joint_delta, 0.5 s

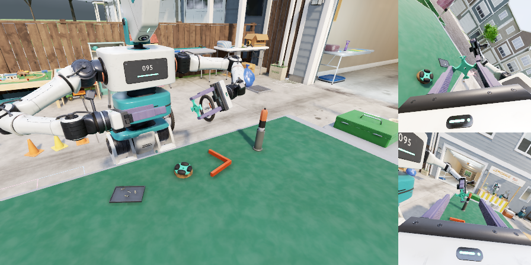R joints 41 65 -45 112 -22 52 -98, 399 -87 298, -1 100 0, 97 0 25, 92. L joints 81 74 -93 116 -10 43 -31, 398 95 262, 6 -99 -15, -44 -16 89, 73. Torso joints 309. Base. Camera 1038 -371 583, -70 53 -48, 59 81 2

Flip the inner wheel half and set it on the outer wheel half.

R507490494505489487509500 L482371515497609422525496 T501
